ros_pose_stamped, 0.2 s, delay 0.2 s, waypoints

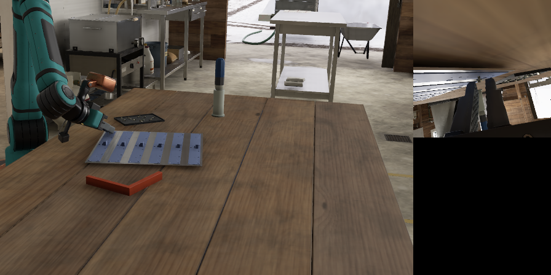R 435 -445 28, 54 65 -53, -77 64 1, 11. Base. Camera 667 -2103 502, 4 96 -29, 100 -3 3
pose: {position: {x: 0.4354, y: -0.4448, z: 0.0281}, orientation: {x: -0.368, y: 0.794, z: 0.207, w: 0.436}}
gripper: {position: 0.0105}
base: {forward: 0.0000, left: 0.0000, turn_left: 0.000}

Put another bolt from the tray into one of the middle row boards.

pose: {position: {x: 0.4469, y: -0.4267, z: 0.0576}, orientation: {x: -0.371, y: 0.797, z: 0.205, w: 0.431}}
base: {forward: -0.0003, left: 0.0002, turn_left: 0.000}
